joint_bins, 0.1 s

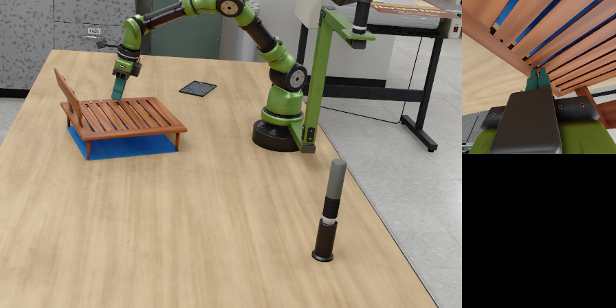R joints -27 41 -49 93 24 58 140, 503 -64 103, 23 -5 -97, 17 98 -1, 6. Camera 432 1802 748, -14 -90 -40, -99 11 10

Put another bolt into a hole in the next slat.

129 129 128 127 129 127 128 0
